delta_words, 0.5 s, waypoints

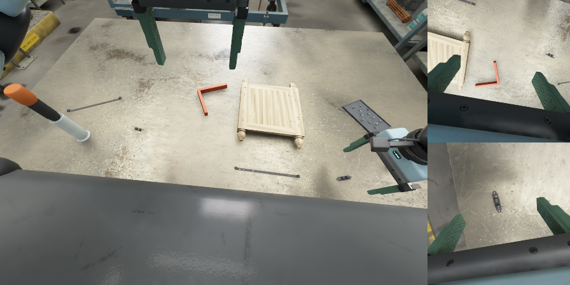R 405 405 129, -4 100 0, -15 -1 99, 110. L -29 159 240, 0 100 0, -100 0 9, 110. Base. Head 5 63. Camera 1248, 0 89 46, 100 0 0

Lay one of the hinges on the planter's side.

R right 7 ccw 2 tipright 2 L up 1 tipaway 0
